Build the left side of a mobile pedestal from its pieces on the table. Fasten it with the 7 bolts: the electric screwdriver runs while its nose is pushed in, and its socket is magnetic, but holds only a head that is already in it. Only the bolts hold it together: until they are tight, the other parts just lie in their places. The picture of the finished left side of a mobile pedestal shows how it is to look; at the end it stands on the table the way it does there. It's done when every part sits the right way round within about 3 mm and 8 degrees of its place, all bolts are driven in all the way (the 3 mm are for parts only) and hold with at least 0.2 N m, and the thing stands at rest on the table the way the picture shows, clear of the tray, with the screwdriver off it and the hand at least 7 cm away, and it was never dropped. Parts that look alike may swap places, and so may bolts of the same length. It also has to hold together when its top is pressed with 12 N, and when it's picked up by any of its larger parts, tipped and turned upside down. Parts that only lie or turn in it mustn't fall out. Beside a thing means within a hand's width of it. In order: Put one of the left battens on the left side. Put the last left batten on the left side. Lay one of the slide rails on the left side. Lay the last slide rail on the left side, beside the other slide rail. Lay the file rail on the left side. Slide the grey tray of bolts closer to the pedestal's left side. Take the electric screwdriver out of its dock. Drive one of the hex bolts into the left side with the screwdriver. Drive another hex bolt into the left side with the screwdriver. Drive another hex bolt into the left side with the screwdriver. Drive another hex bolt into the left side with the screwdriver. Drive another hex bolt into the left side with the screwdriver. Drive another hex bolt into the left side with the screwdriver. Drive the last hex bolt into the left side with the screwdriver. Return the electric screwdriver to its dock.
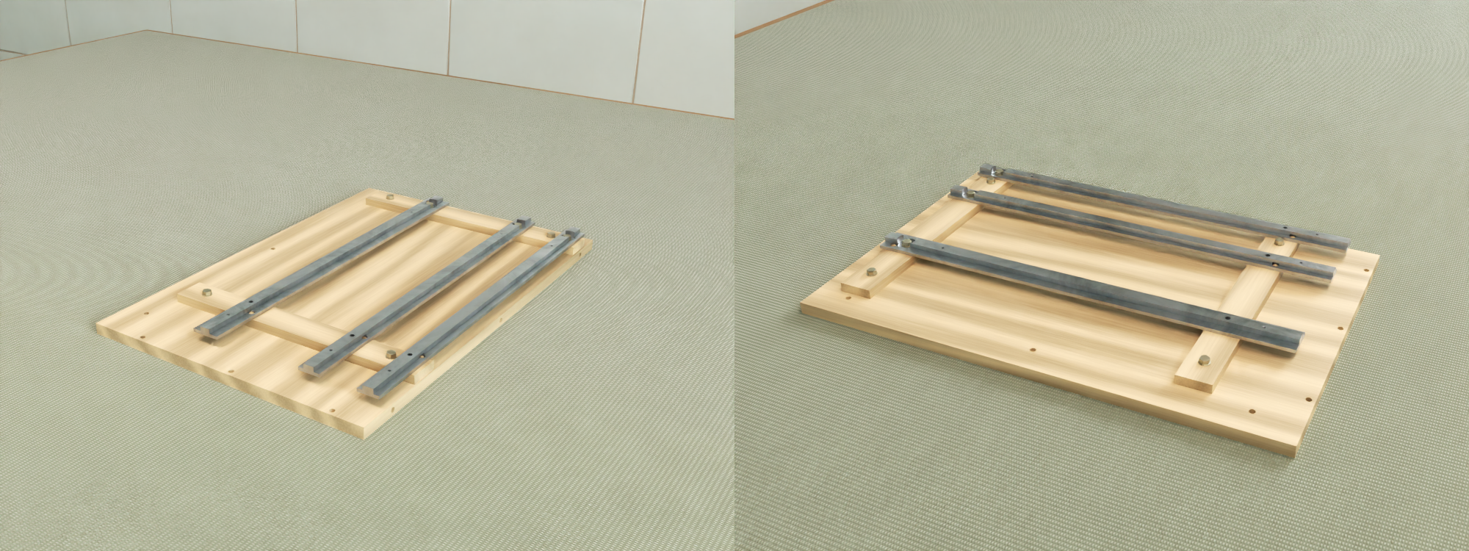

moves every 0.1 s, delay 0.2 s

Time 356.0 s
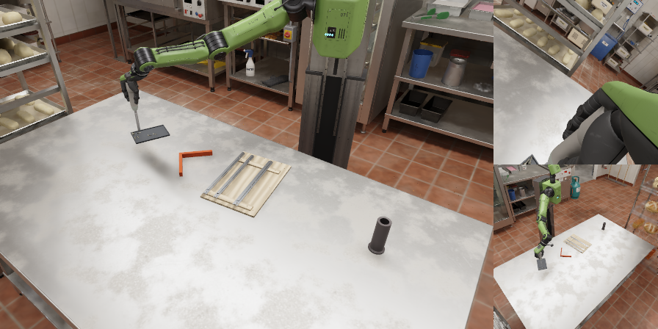C537 R379671585494600507423491563021t517517624i525553626m509554625r490543556e466624605

R497500497500496500500m498487493
R497500498500497500500m501490494
Rm501490495
R500499500500499501500m499489494
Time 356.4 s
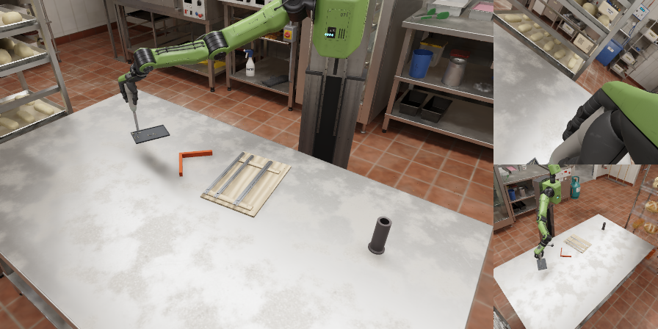C537 R378672584494600507419491558020t516517624i525552626m506553625r490543556e466624604

hold
R501498500500500500500
hold
Rt500519496
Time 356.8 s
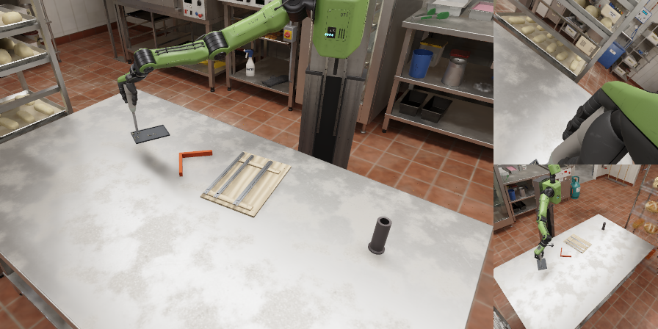C537 R377672584493600507419491557020t517517624i525552626m505553625r490543556e466624604

hold
hold
Ri496491496
hold
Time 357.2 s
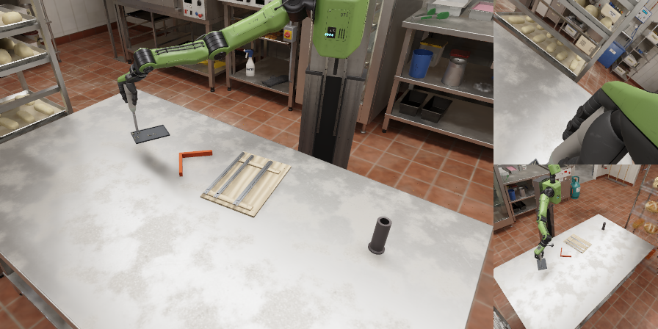C537 R377672584494600507419491557020t516517624i525552626m505554625r490543556e466624604

Ri497490496
hold
hold
hold
